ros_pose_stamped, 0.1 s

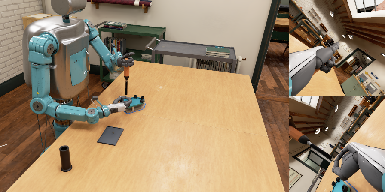R 479 -105 139, 17 97 19, 98 -18 1, 0, tips 18 41 105, 19 54 107, 6 45 63. L 472 -175 357, -3 -99 12, -100 3 -6, 0, tips 65 -95 80, 23 -37 62, 5 -34 58. Base. Camera 862 -1297 783, -21 87 -45, 97 25 4
right_pose: {position: {x: 0.4793, y: -0.1045, z: 0.1388}, orientation: {x: -0.485, y: -0.410, z: -0.595, w: 0.493}}
right_gripper: {position: 0.0000}
right_thumb: {thumb_x: 0.0180, thumb_y: 0.0411, thumb_z: 0.1052}
right_index: {index_x: 0.0194, index_y: 0.0535, index_z: 0.1068}
right_middle: {middle_x: 0.0064, middle_y: 0.0446, middle_z: 0.0628}
left_pose: {position: {x: 0.4718, y: -0.1745, z: 0.3574}, orientation: {x: 0.447, y: -0.490, z: 0.536, w: 0.522}}
left_gripper: {position: 0.0000}
left_thumb: {thumb_x: 0.0646, thumb_y: -0.0950, thumb_z: 0.0795}
left_index: {index_x: 0.0226, index_y: -0.0366, index_z: 0.0619}
left_middle: {middle_x: 0.0047, middle_y: -0.0343, middle_z: 0.0582}
base: {forward: 0.0000, left: 0.0000, turn_left: 0.000}

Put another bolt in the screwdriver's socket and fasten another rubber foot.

right_pose: {position: {x: 0.4792, y: -0.1045, z: 0.1389}, orientation: {x: -0.485, y: -0.410, z: -0.595, w: 0.493}}
right_gripper: {position: 0.0006}
right_thumb: {thumb_x: 0.0182, thumb_y: 0.0450, thumb_z: 0.1030}
right_index: {index_x: 0.0196, index_y: 0.0500, index_z: 0.1048}
left_pose: {position: {x: 0.4706, y: -0.1735, z: 0.3546}, orientation: {x: 0.448, y: -0.492, z: 0.535, w: 0.521}}
left_thumb: {thumb_x: 0.0642, thumb_y: -0.0952, thumb_z: 0.0795}
left_index: {index_x: 0.0223, index_y: -0.0400, index_z: 0.0588}
left_middle: {middle_x: 0.0052, middle_y: -0.0394, middle_z: 0.0541}
